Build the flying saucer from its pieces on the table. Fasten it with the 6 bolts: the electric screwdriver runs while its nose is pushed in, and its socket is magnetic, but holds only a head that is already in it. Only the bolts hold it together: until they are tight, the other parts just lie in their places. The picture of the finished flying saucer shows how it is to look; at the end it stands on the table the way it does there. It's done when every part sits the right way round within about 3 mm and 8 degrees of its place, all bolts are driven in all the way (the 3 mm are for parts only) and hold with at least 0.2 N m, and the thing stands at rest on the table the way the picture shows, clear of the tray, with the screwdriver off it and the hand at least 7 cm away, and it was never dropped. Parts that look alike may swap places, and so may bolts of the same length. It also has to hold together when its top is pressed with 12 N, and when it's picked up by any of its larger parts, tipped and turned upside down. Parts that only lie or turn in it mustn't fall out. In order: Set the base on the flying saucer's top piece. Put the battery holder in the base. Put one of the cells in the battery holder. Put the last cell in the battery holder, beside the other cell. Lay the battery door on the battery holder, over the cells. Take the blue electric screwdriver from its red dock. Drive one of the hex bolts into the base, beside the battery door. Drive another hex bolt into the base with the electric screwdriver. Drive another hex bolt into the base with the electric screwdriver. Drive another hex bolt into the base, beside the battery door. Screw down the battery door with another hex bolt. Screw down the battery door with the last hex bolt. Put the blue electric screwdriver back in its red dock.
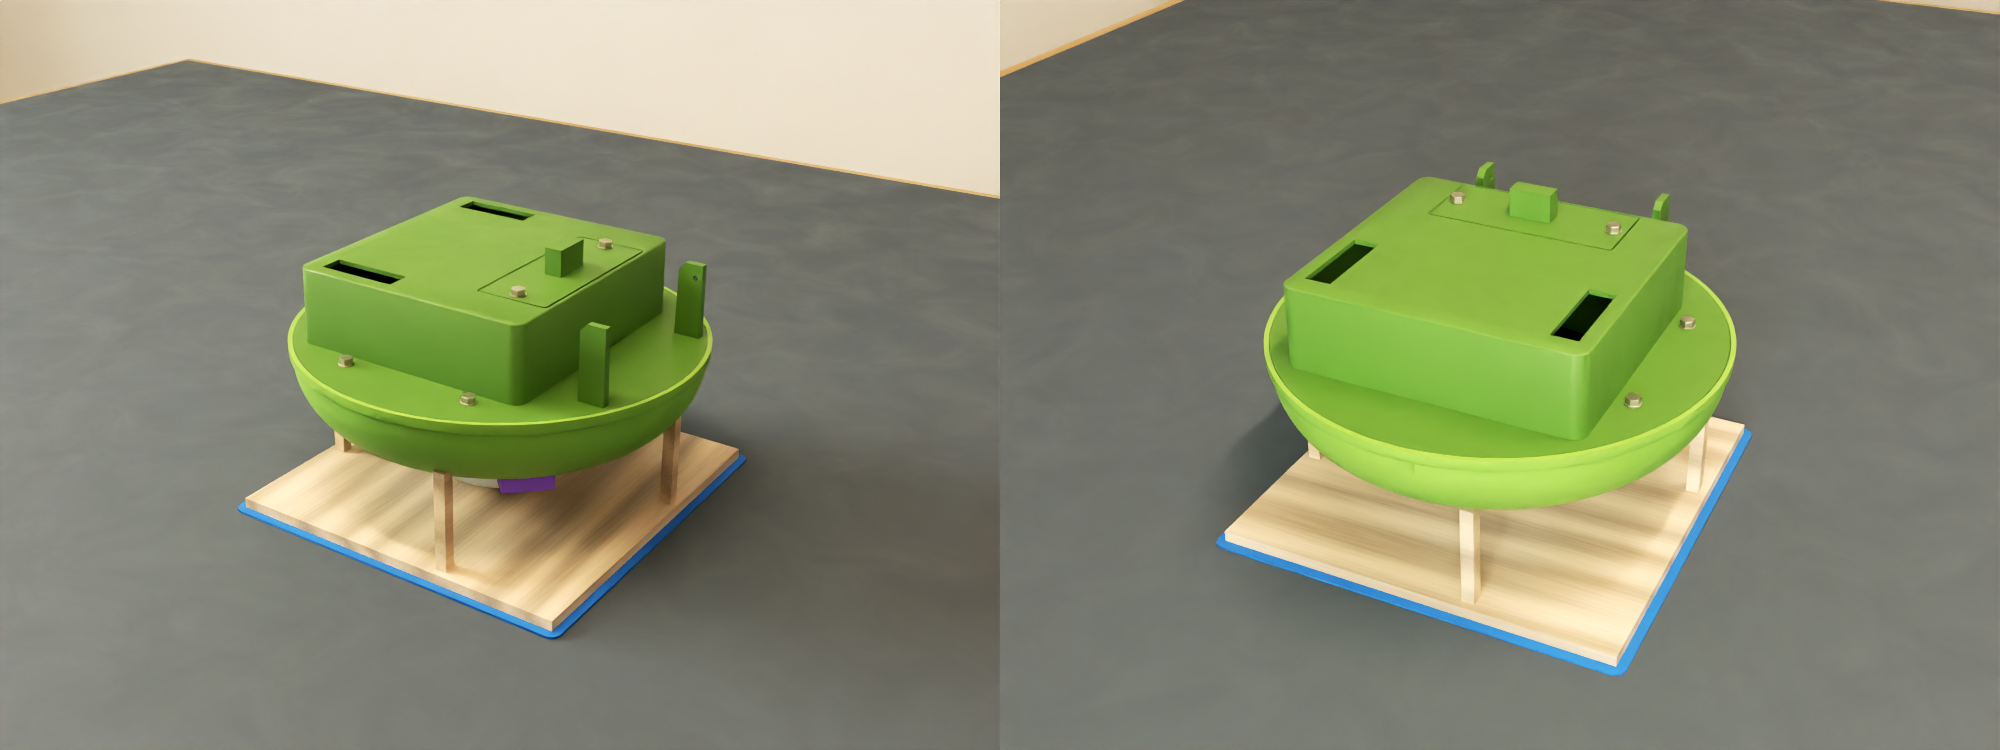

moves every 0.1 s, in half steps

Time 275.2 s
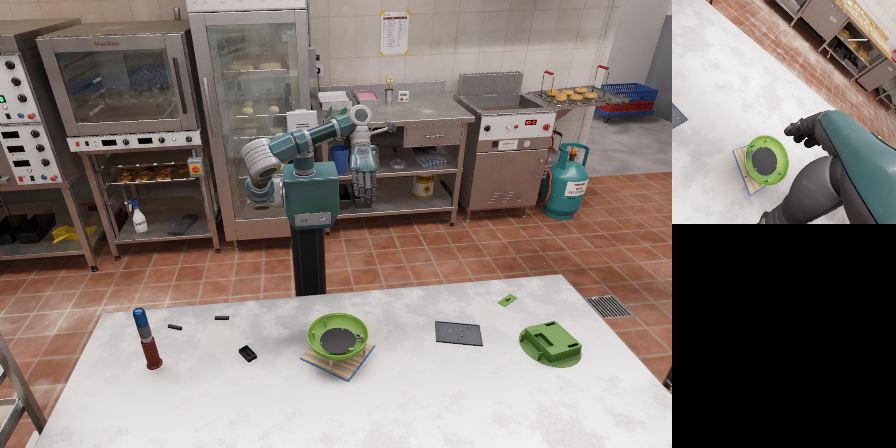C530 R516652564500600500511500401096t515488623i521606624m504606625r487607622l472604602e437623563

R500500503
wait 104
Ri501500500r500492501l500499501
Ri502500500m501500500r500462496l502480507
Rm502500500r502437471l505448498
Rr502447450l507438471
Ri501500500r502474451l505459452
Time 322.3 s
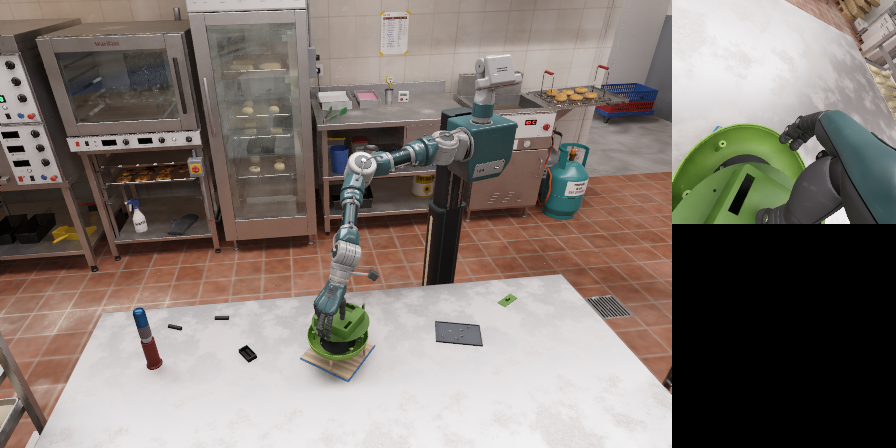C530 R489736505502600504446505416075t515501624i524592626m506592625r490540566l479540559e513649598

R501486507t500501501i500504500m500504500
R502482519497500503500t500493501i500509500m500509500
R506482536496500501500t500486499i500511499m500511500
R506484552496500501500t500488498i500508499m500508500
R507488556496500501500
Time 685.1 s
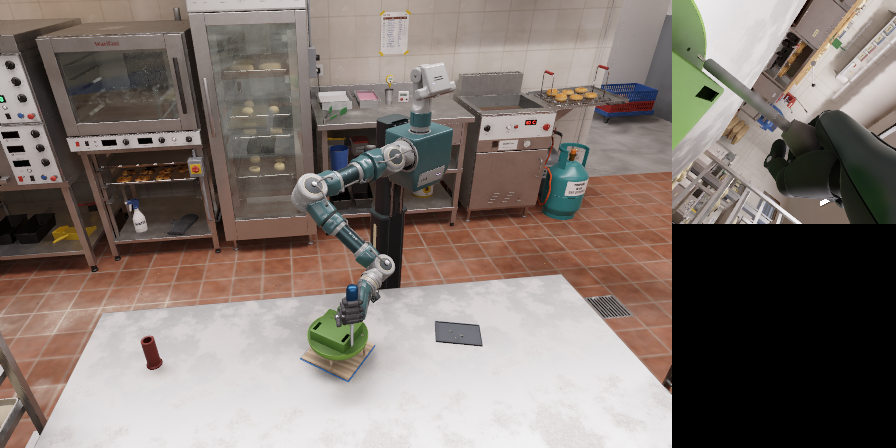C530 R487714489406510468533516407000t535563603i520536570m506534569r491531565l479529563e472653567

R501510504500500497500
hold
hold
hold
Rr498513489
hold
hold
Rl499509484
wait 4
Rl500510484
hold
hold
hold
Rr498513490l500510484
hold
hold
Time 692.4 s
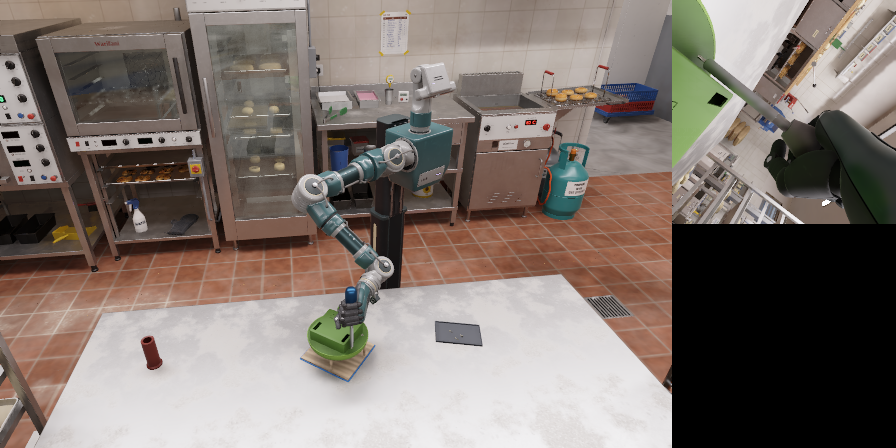C530 R487716490406511468533515407000t535563603i520536570m505534569r491531565l479530563e472654567

R501496502
hold
R504498502
R504496505
R502496506
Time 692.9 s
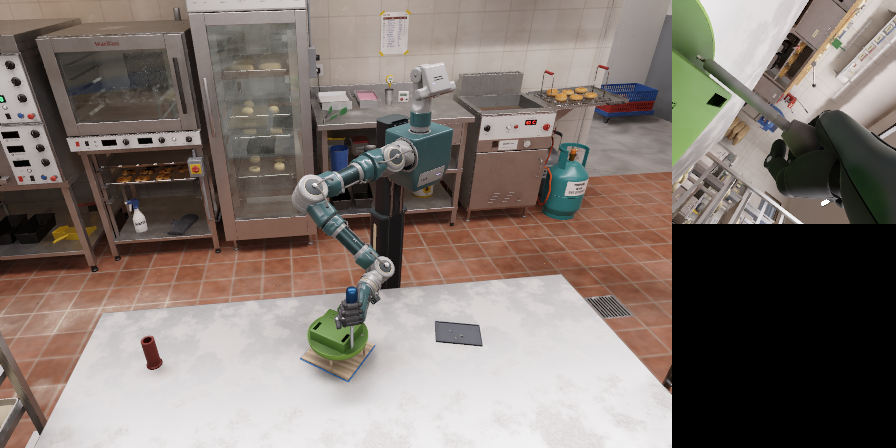C530 R487716490406511468533515407000t535563603i520536570m505534569r491531565l479530563e472654566

R501498507
R497498505i500509486
R495498504
R496498501
R499498498
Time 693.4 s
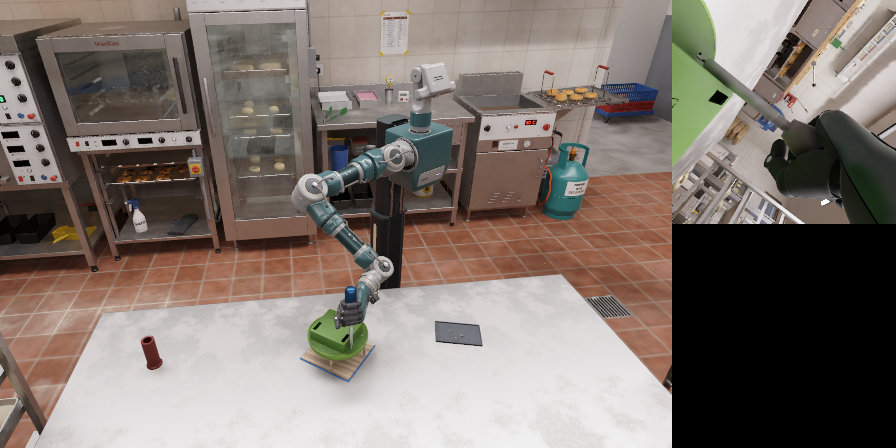C530 R486716490406511468533515407000t535563603i519536570m505534569r491531565l479530563e472654567

R502498499l499509484
R504498499
R505498503
hold
R504500507r499513489
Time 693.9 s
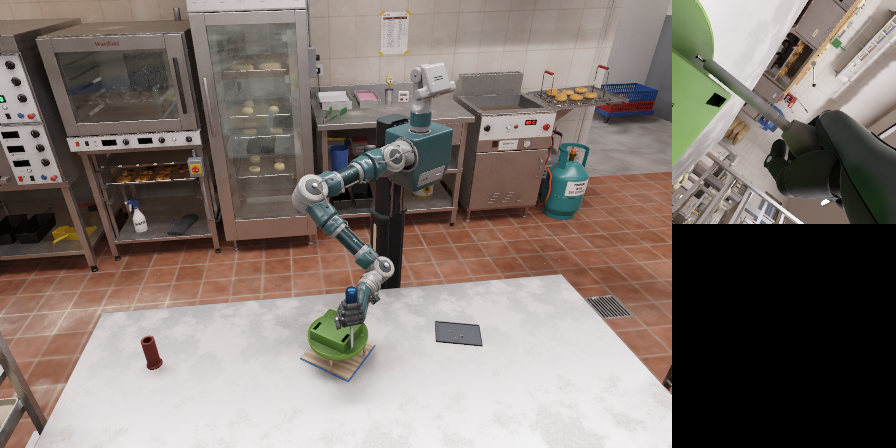C530 R487716489406511468533515407000t535563603i519536570m505534569r491531565l478529563e472654566

R501500507l500510484
R498500507i501509485
R495498504
Rl500510484
R497496500
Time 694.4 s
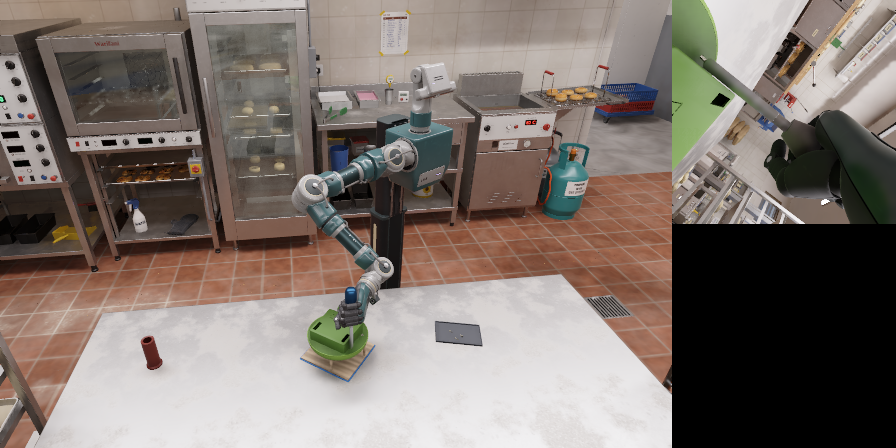C530 R486716490406511468533515407000t535563603i520536570m505534569r491531565l478529563e472654567

R499496498
R502496499
R503498503l501510484
hold
hold
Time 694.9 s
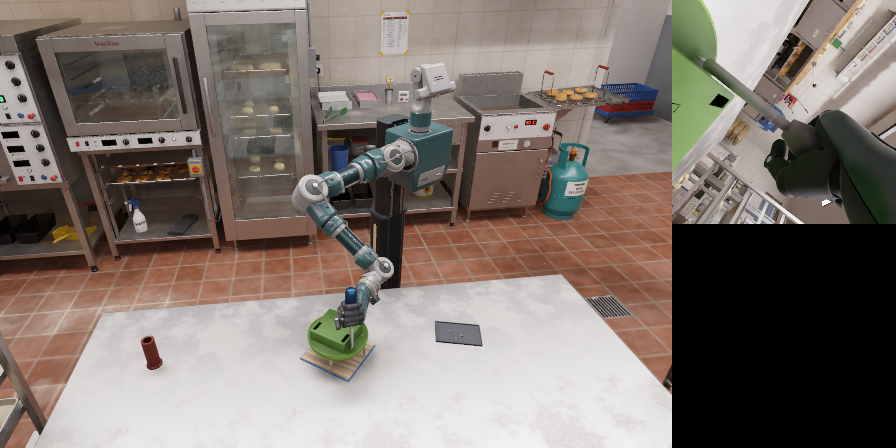C530 R487716490406511468533515407000t535563603i520536570m505534569r491531565l479530563e472654566

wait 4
R501500504l500510484
R503504503
R501508502
R500508503
R500510503
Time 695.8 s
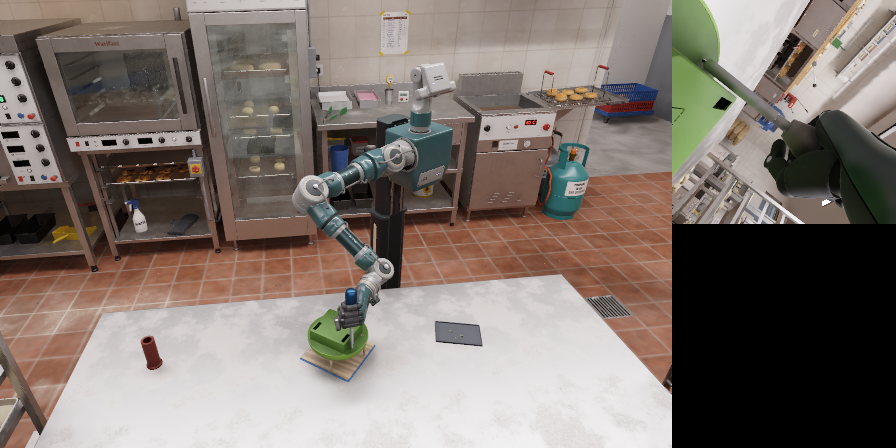C530 R487717490406511468533515407000t535563603i520536569m505534569r491531565l479530563e472655566

Rr498513490
hold
R500506503
hold
R501508504
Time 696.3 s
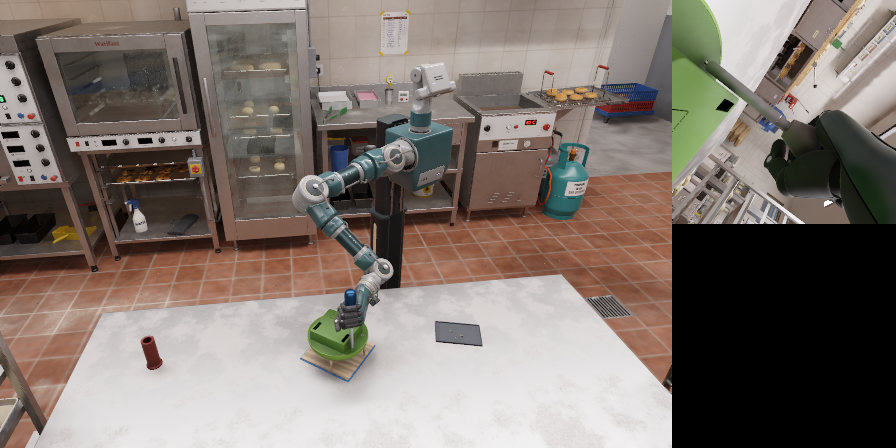C530 R486718490406513468533515407000t535563603i520536570m505534569r491531565l479530563e472655566

hold
Rl499509484
Ri501509486
R501506502
hold
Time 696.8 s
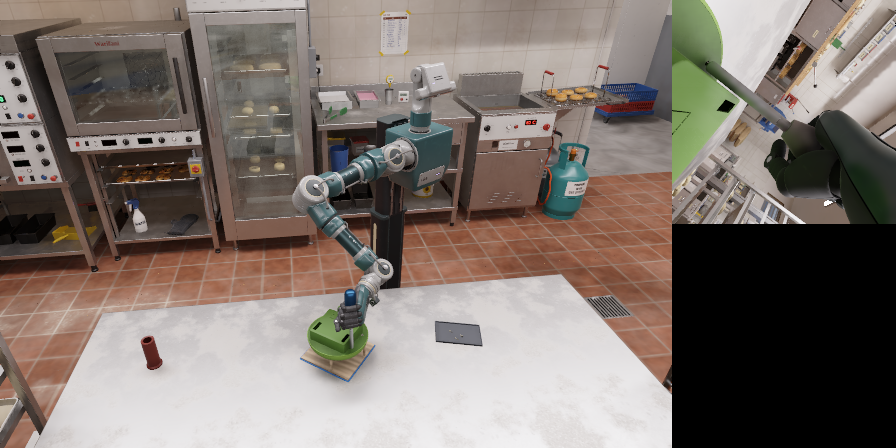C530 R486718490406513468533515407000t535563603i520536570m505534569r491531565l478529563e472655566

R503508503m500512491r499513489l500510484
hold
hold
Rl501510484
Rm500512490
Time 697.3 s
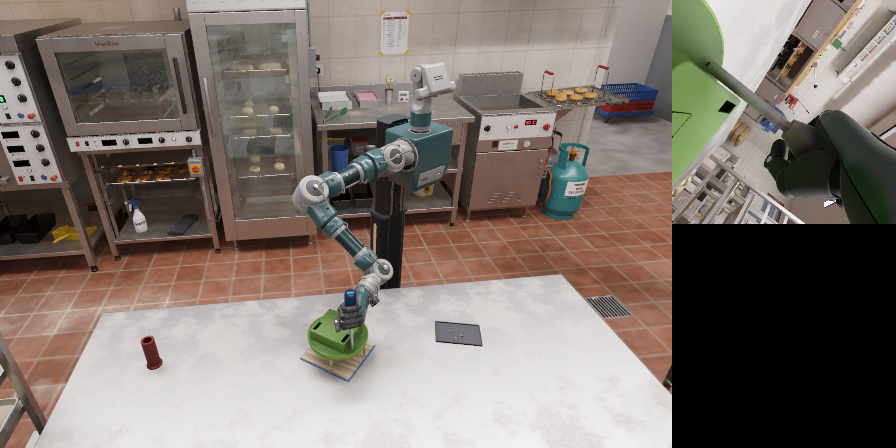C530 R486719490406513468533515407000t535563603i520536570m506535570r491531565l478529563e472655566

hold
R503508503r498513489
hold
hold
hold
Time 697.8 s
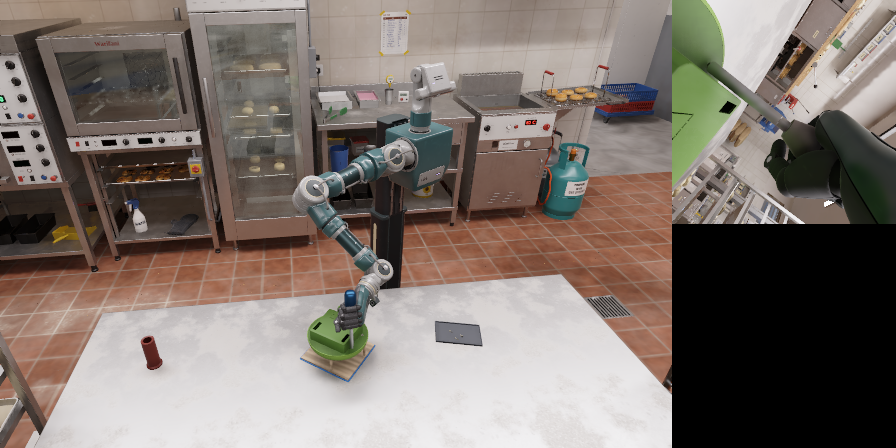C530 R486719490406513468533515407000t535563603i520536570m506535570r491531565l479530563e472655566

hold
hold
R503508503
hold
Rm499512490
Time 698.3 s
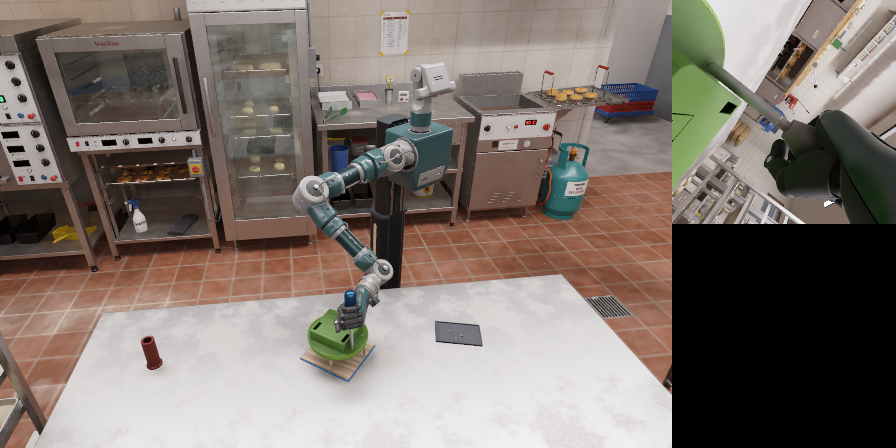C530 R486719490406513468533515407000t535563603i520536570m506535570r491531565l479530563e472655566

hold
Rl500509484
hold
hold
R501508504m500512490
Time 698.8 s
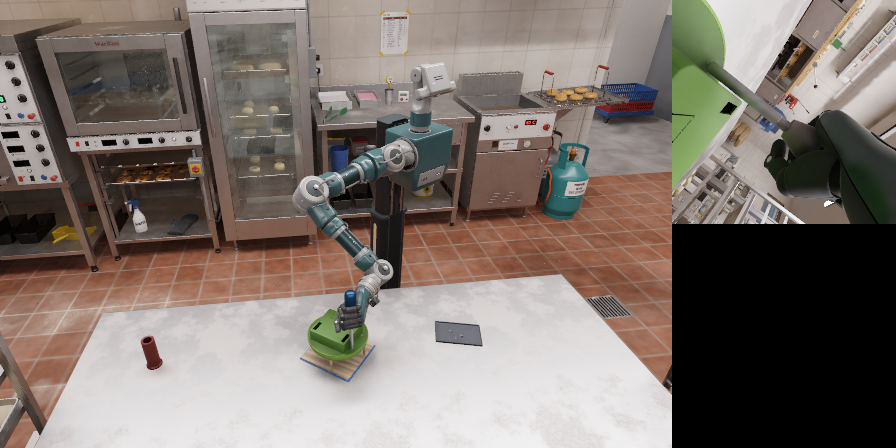C530 R486719490406513468533515407000t535563603i520536570m505534569r491531565l478529563e472655566

hold
hold
hold
hold
R501508502r499513488
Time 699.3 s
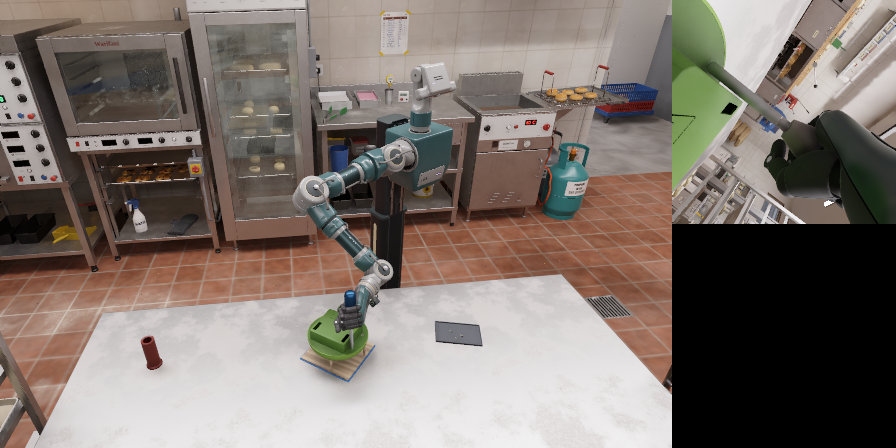C530 R486719490406513468533515407000t535563603i520536570m505534569r491531565l478529563e472655566

Ri502509486
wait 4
Rr499513489
Ri501509486
hold
hold
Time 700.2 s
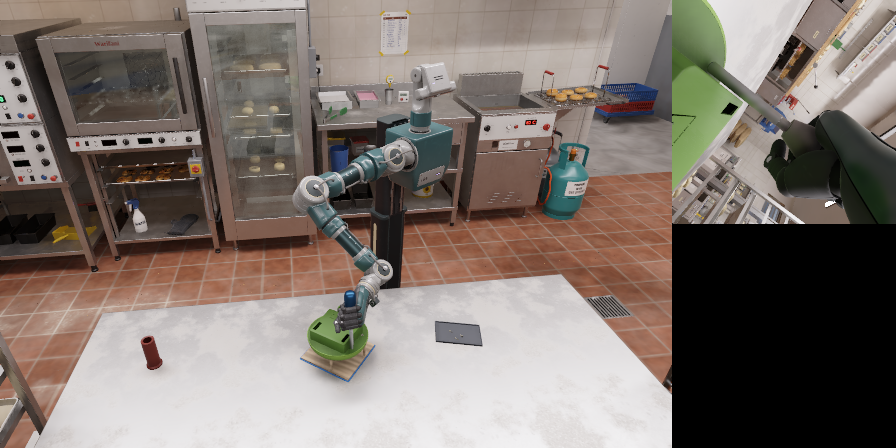C530 R486719490406513468534515407000t535563603i520536570m505534569r491531565l478529563e472655566

hold
R503502503
R504498505r498513489
R504494505
R505492503
R505490503
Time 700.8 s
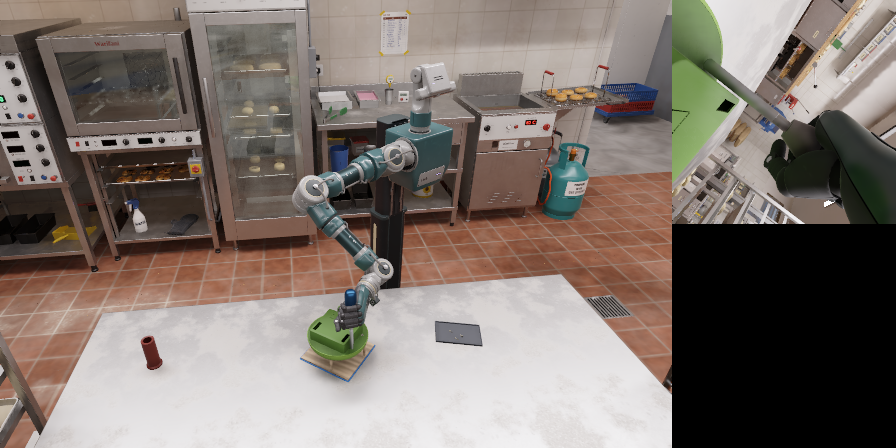C530 R486718490406512468533515407000t535563603i520536570m505534569r491531565l478529563e472655566

R504488502
R504482499
R505478496
R504486499
R501494502
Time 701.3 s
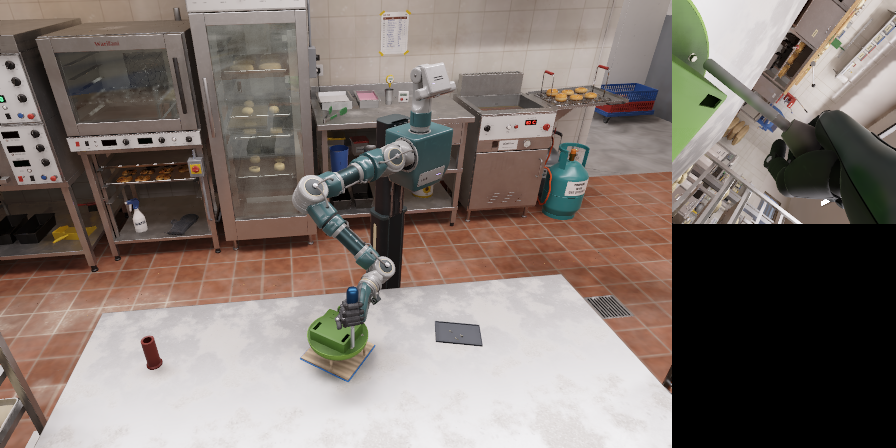C530 R487715489406511468533515407000t535563603i520536570m505534569r491531565l478529563e472654566

Ri500509486
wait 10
Ri501509486l501510483
hold
hold
hold
hold
hold
hold
hold
hold
Rl500510484
hold
Ri501509485
hold
Rr499513489
hold
hold
hold
Rm500512489
hold
hold
Rr498513489
hold
R501492502m500512490l499509484
R501474502
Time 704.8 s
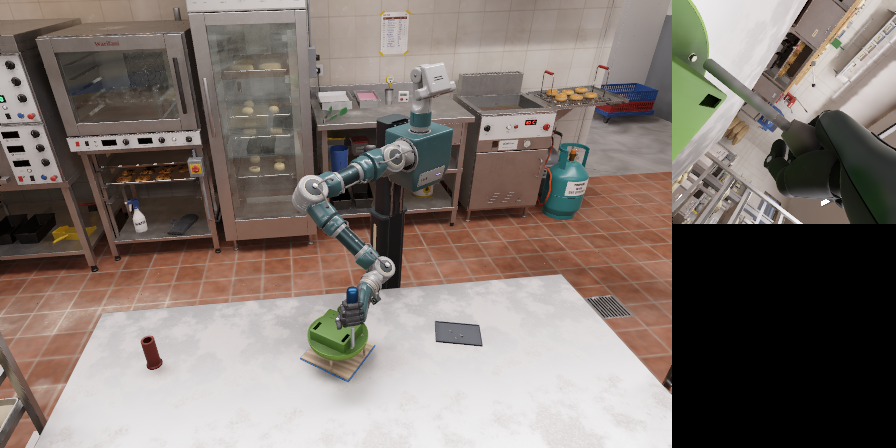C530 R487715489406511468533515407000t535563603i520536570m506534569r491531565l479529563e472654566

R505454503
R515432506500496497500
R536428509500490497500
R565454516500482500500l500510484
R592488523500478500500
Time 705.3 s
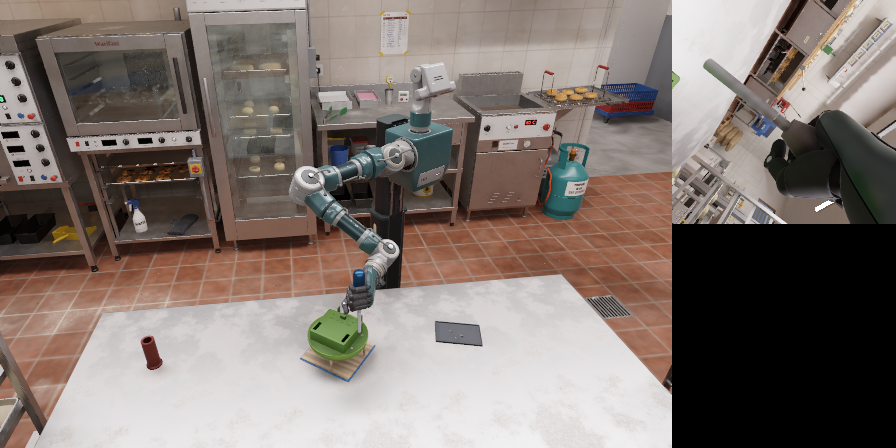C530 R495701490408511462540515409000t535563603i520536570m506534569r491531565l478529563e470649569

R604508528500478500500m499512490
R605510530499480498500
R602510533499482498500
R600510534500482500500l501510484
R602512533500482500500e533566478
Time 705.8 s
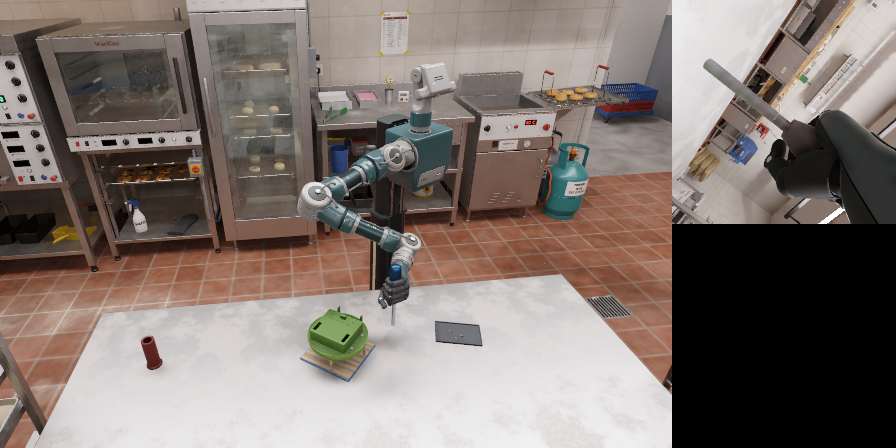C530 R519704496416511447554515417000t535563603i520536570m505534569r491531565l478529563e476661563

R605514533502482499500
R604516531502482499500
R605514530499482498500
R602520530499482498500
R601524528500482500500
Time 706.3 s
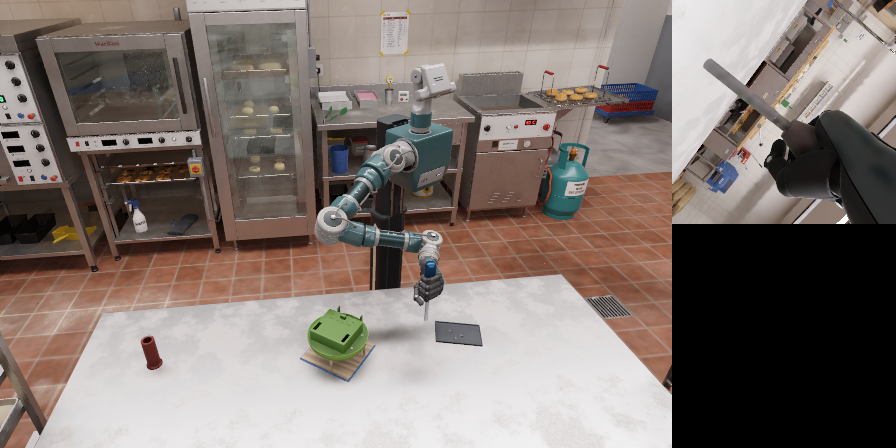C530 R549709503427511433568515428000t535563603i520536570m505534569r491531565l479529563e489680557

R598530528500482500500
R597538529502482499500m500512490
R593550527502482499500l500510484e560548497
R586560525500482497500
R570570522500482497500
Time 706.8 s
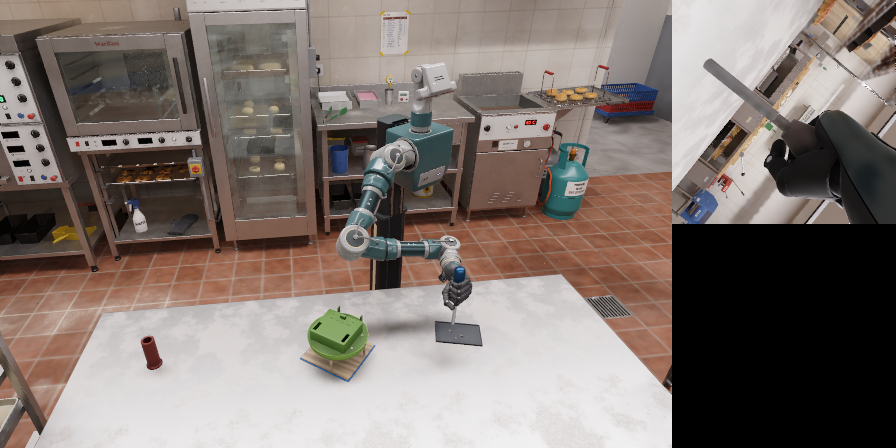C530 R574721509438511422578515439000t535563603i520536570m506534569r491531565l479529563e506694555

R555572519502484499500
R537558513500488500500
R522540508502492499500
R509520505502496499500
R503504503
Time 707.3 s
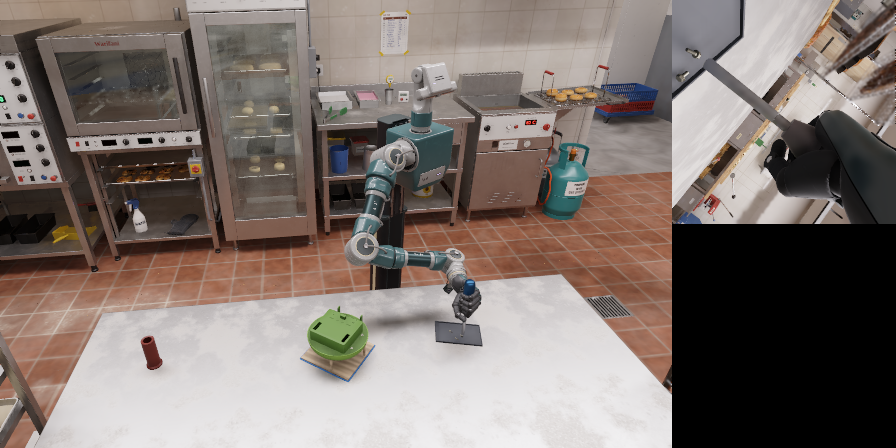C530 R583734512445511417583515447000t535563603i520536570m506534569r491531565l479529563e511701558

hold
hold
hold
hold
hold
Rl499509484
hold
hold
hold
hold
Rl501510484
Rl500510484
hold
Rl500510484
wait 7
Rm499512490
hold
hold
hold
hold
hold
Rm500512490
hold
hold
hold
hold
hold
hold
R501504504
R501508504
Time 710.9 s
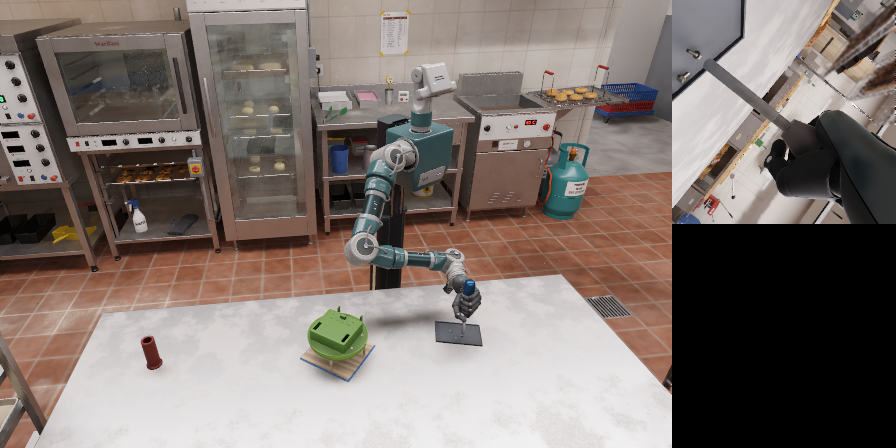C530 R583734512445511417583515447000t535563603i520536570m505534569r491531565l478529563e511701558

R501510504
R500508503503498500500l501510484
R499506506503494500500
R498502507502488499500
R496502511500478500500e466474494
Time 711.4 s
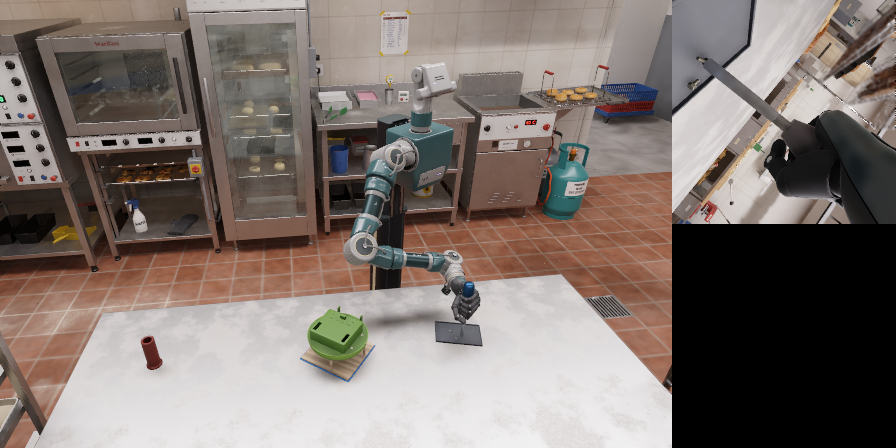C530 R584736512447512416585515449000t535563603i520536570m505534569r491531565l479530563e510701559

R496502514500468500500
R493500516500462500500
R492500519500460500500
R494500521498458501500
R495500522498458501500l500510485
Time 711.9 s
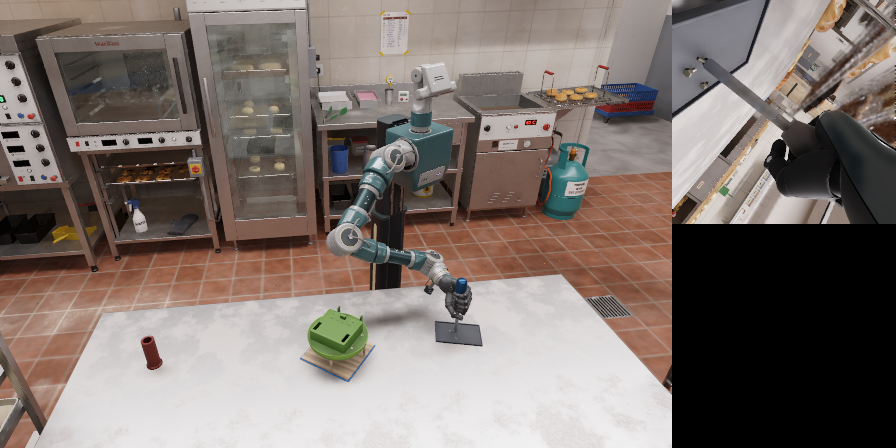C530 R583736515478511403597514480000t535563603i520536570m505534569r491531565l479530563e496691558

R495500522501460502500r499513489
R495500522501460502500
R496500524500460500500
R495500525500460500500
R493500526500466500500
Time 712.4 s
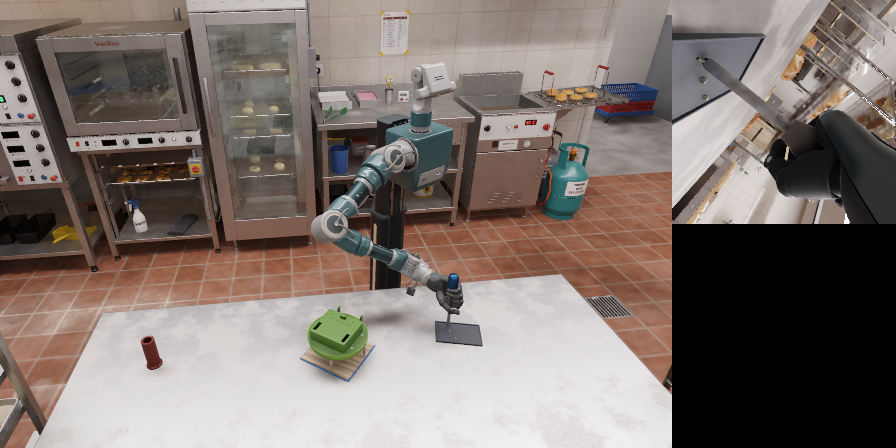C530 R584736521513512402598515515000t535563603i520536570m505534569r491531565l479530563e485680560

R490500526498476501500
R488500523498486501500
R487500519500496500500
R489500515500508500500
R492500512500518500500l499509484
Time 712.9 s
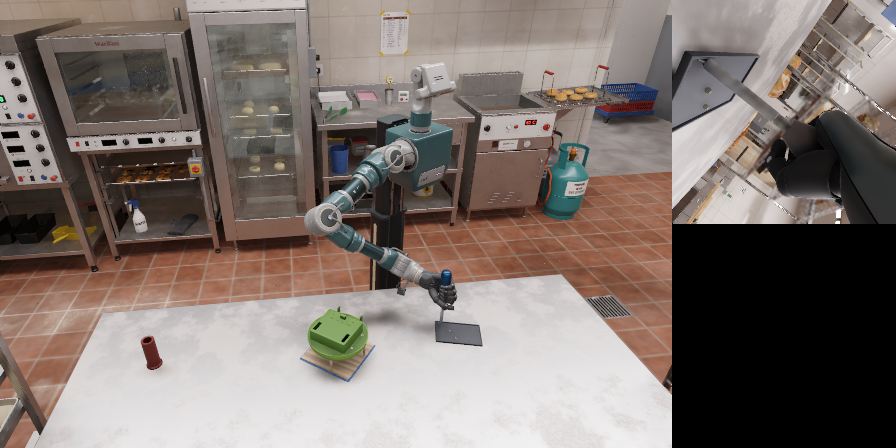C530 R581736525522511403596515524000t535563603i520536570m505534569r491531565l479530563e481676562

R495500509500518500500
R496500508500512500500r498513489
R498496507
R501492504503502500500
R503486503504502502500
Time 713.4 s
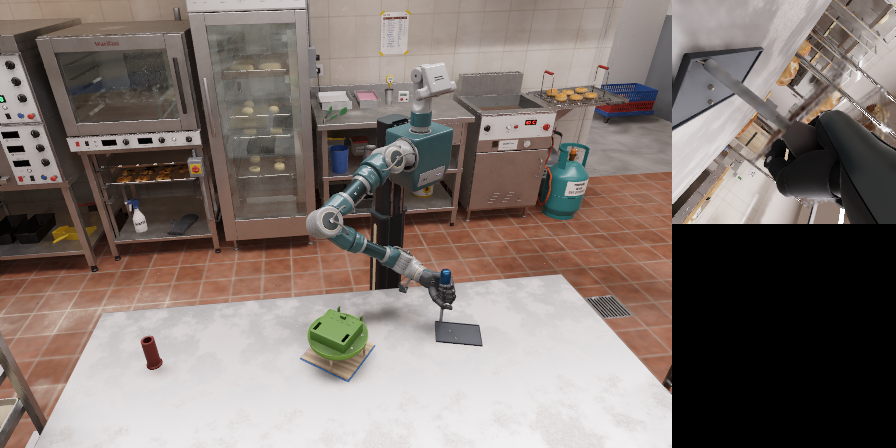C530 R579736526514510402598515515000t535563603i520536570m505534569r491531565l478529563e482678562

R507482499504502505500
R518488493506504516500l500510485
R529498491509506526500e525502480
R538506492512506534500
R539508491512506537500
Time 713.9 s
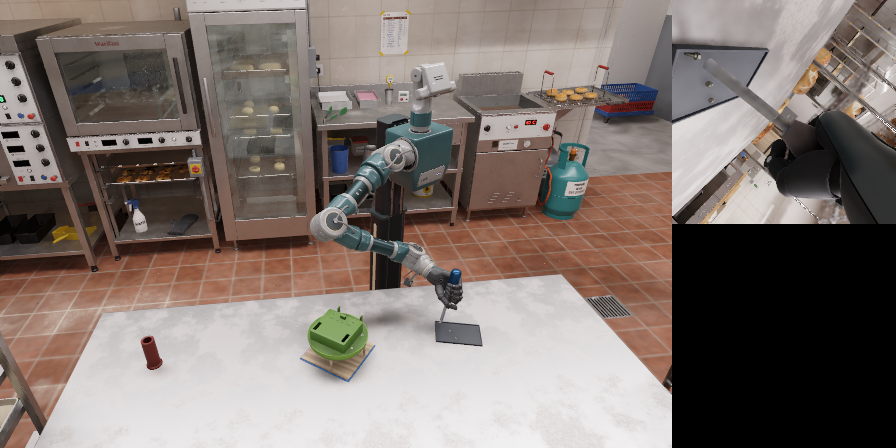C530 R584735524508518402594531513000t535563603i520536570m505534569r491531565l478529563e487678558

R538512492513506538500
R536514494515506537500
R533518493515506537500l501510484
R532520492512506537500
R529522491512508537500i500509486
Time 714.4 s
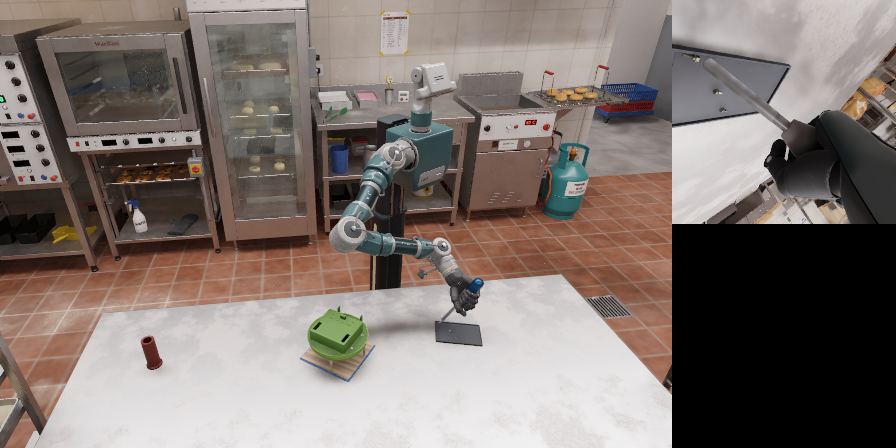C530 R593741521494528404580559513000t535563603i520536570m505534569r491531565l479530563e502684551

R526522491514508535500
R524524491514506535500
R524526491514506535500
R523528494513508538500l500510484
R522530495513508538500
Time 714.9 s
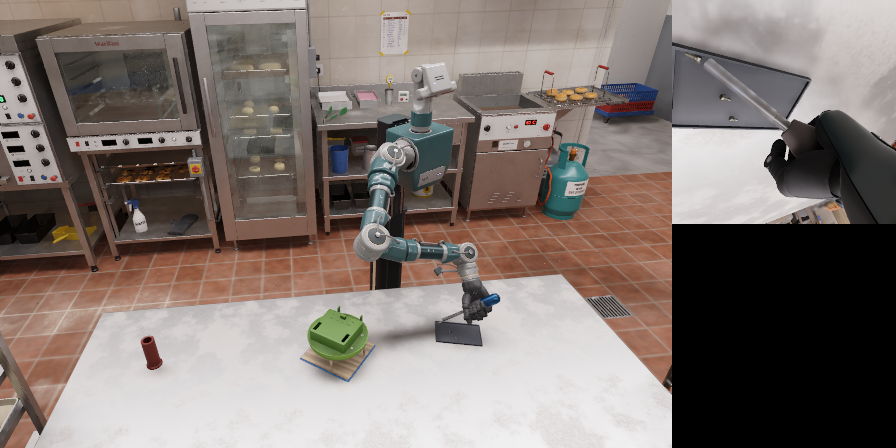C530 R598748518478533408557581516000t535563603i519536570m505535569r491531565l479530563e521688546

R519532495514506535500
R515532496512506534500
R510526497511506530500
R507520499508504522500
R504510502505502512500
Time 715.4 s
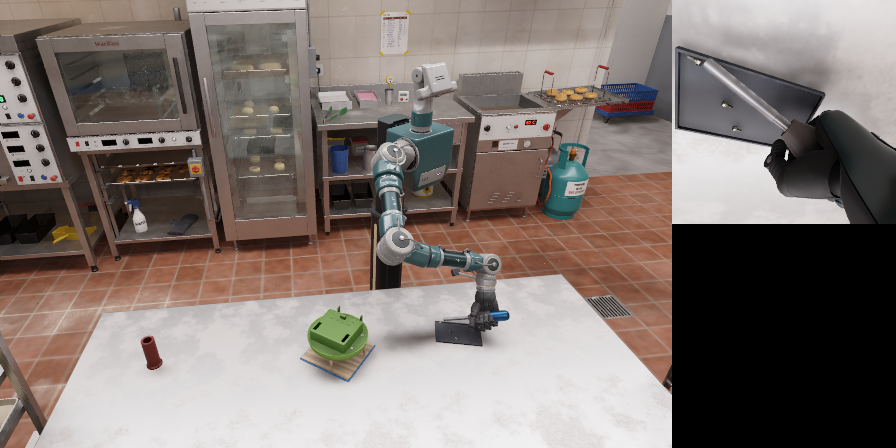C530 R602756516463533413532592521000t535563603i519536570m505534569r491531565l479530563e538691546

Rl499509485
Ri501509486
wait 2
R501498502
hold
Rl500510485
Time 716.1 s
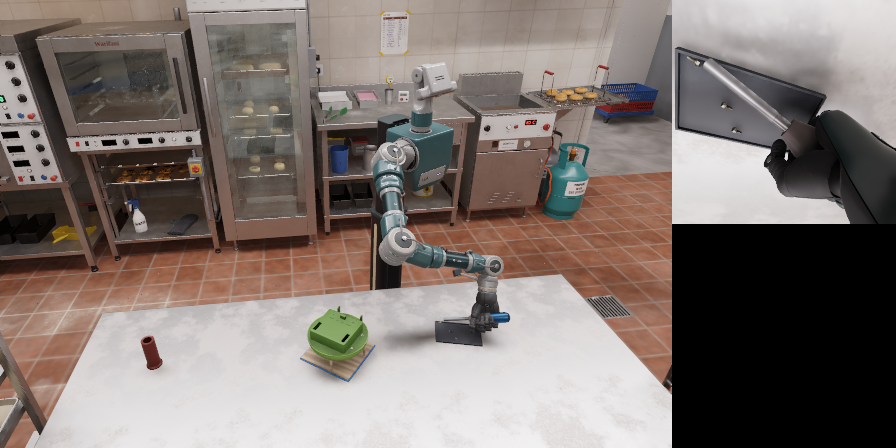C530 R602757516463533413531593522000t535563603i520536569m505534569r491531565l479530563e539692547

hold
hold
hold
hold
Rl500510484
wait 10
Ri501509485l501510484
hold
hold
Rr499513489
hold
Rl500510484
hold
hold
hold
hold
hold
Rr498513489
R503498503500496500500
R504502502500488500500l499509485
R506506501500486500500
R504508502502490499500
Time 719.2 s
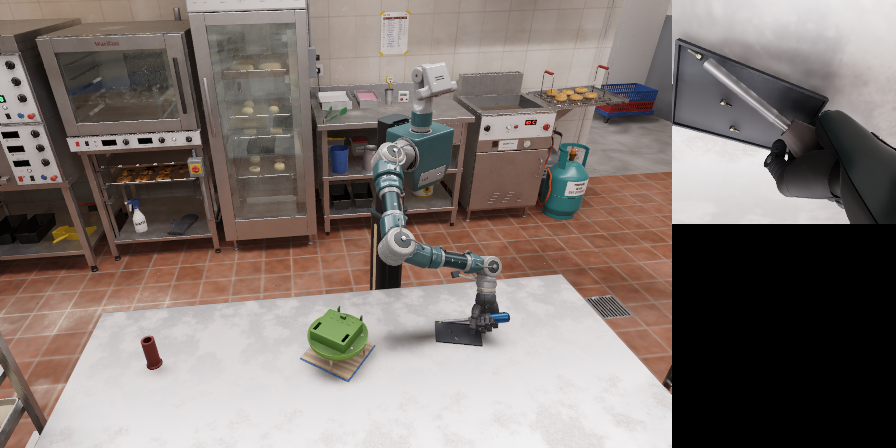C530 R603758516469532411529593524000t535563603i520536569m505534569r491531565l478529563e538691546

R502510506e500498497
R498508507
R495504507
R491504508
R488504507
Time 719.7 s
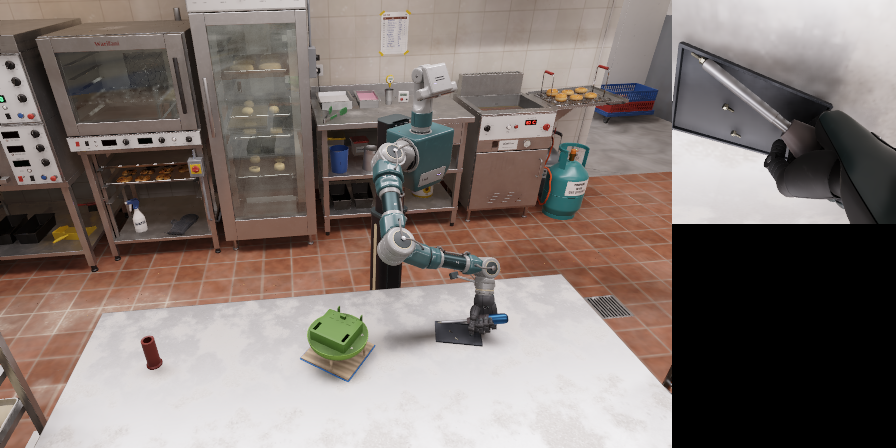C530 R602759517470533411528593525000t535563603i520536569m505534569r491531565l478529563e538691546

R486502509l501510485
R486502509497500497500i501510486
R488504507
R491504508
R489506506
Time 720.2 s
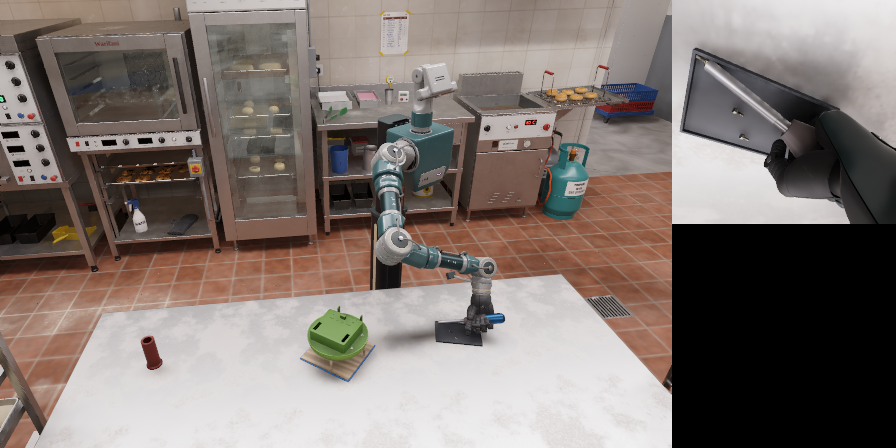C530 R600760517470533411527593525000t535563603i520536569m505534569r491531565l479530563e535691546

R487506503499504496500
R484504500497510497500
R483504498497514497500
R483504496497514497500
R481502495497516497500
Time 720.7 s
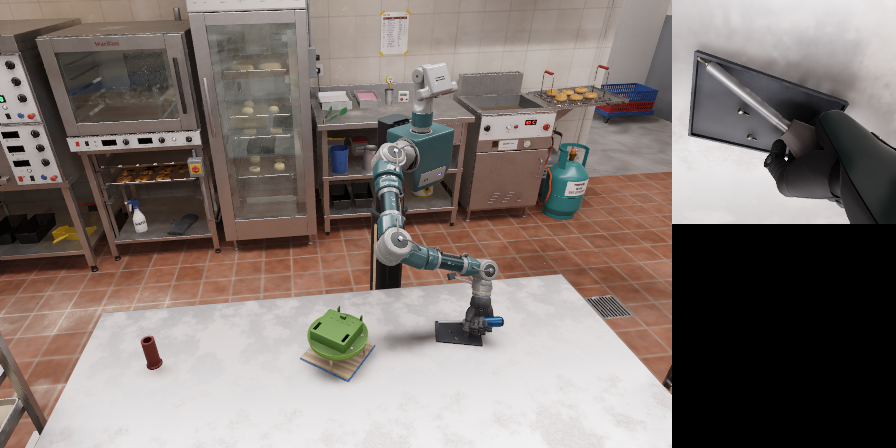C530 R597760515463534414529593523000t535563603i520536569m505534569r491531565l479530563e535691546

R479502497497516497500
R480504498497514497500l500509484
R482504497496514498500
R484504500496510498500
hold
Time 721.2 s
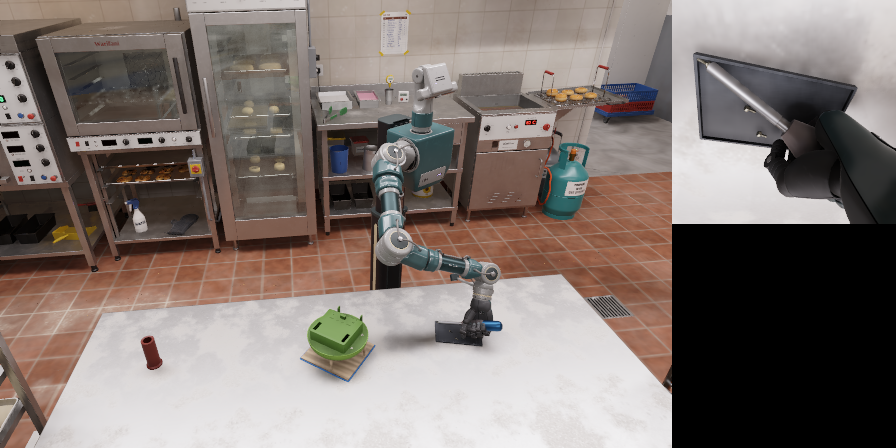C530 R593760513451534419533593519000t535563603i520536569m505534569r491531565l478530563e536692546

hold
hold
hold
hold
R495504507r499513490
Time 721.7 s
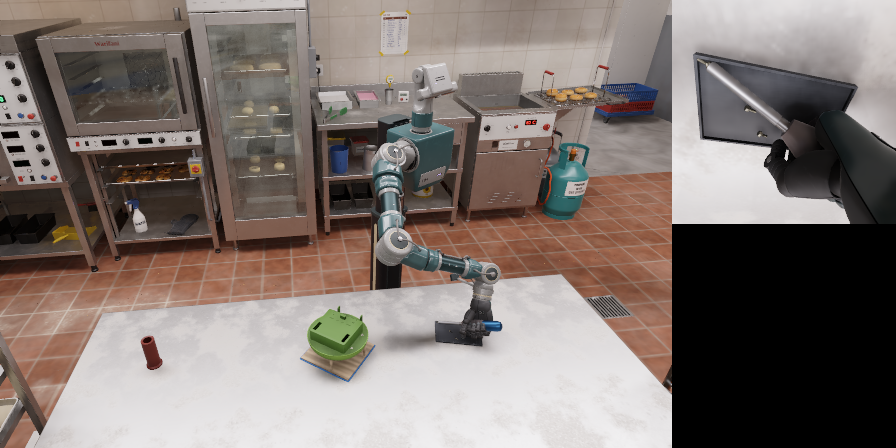C530 R593760513451534420533593519000t535563603i520536569m505534569r491531565l478530563e535692546

R500498503i502510487
R503494500
R504490499
R505486496
R509482495
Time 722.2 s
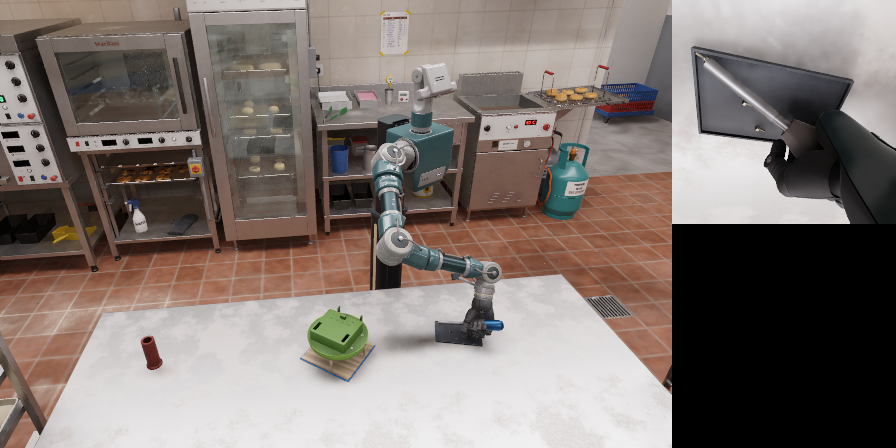C530 R594758512451533419533593518000t535563603i520536570m505535569r491531565l478530563e536691546

R512478493
R515476496i501509486r498513489
R510478497
R506486501
hold
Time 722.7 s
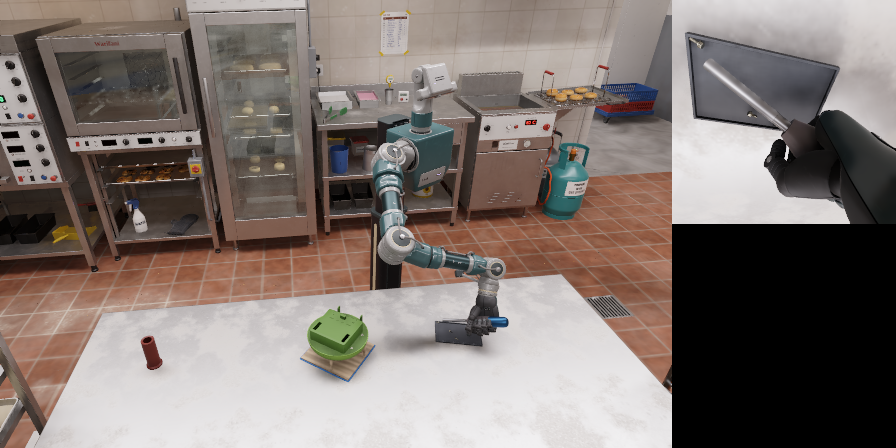C530 R597754511452532418533593517000t535563603i520536570m505535569r491531565l478530563e538690545

hold
hold
hold
hold
hold
hold
Ri500509486
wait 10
Ri501509485
hold
hold
Rl501510484
hold
hold
hold
hold
hold
hold
Rl500509484
hold
hold
hold
hold
hold
R504498507502498499500
R514500517502492499500r498513488
R523504528500486500500
